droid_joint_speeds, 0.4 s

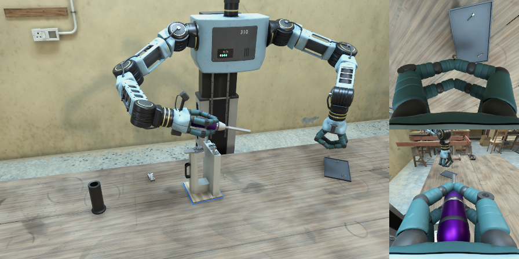R joints 45 55 -48 75 141 -78 0, 516 -204 287, 2 96 -27, 100 -2 0, 0, tips 20 -6 129, 19 5 131, -19 9 129, -19 -10 130. L joints 59 59 -79 97 -107 77 85, 460 296 102, -1 0 -100, 69 73 -1, 0, tips 19 5 108, 19 -4 108, -19 -5 108, -19 5 108. Torso joints 756. Base. Camera 1327 -441 709, -87 19 -46, 22 98 0

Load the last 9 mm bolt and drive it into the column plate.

[-0.24, -0.36, 0.25, -0.40, 0.19, -0.21, -0.29, 1.00, 0.000, 0.000, 0.000, 0.000, 0.000, 0.000, 0.000, 0.000, 0.000, 0.000, 0.000, 0.000, 0.10, -0.08, -0.01, 0.06, 0.01, 0.11, -0.57, 1.00, 0.000, 0.000, 0.000, 0.000, 0.000, 0.000, 0.000, 0.000, 0.000, 0.000, 0.000, 0.000, 0.001, 0.000, 0.000, 0.000]
